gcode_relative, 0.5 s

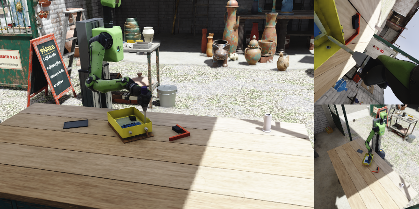R 622 -606 969, 39 -91 -13, 91 40 -13, 0, tips 36 63 103, 20 35 72, 5 34 71, -9 30 66. Base. Camera 1361 -2033 1590, -39 84 -37, 91 41 -3

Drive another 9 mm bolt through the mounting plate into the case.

G91 G1 X1.1 Y0.4 Z-6.8 A0.1 B-0.1 C0.5 S0.0
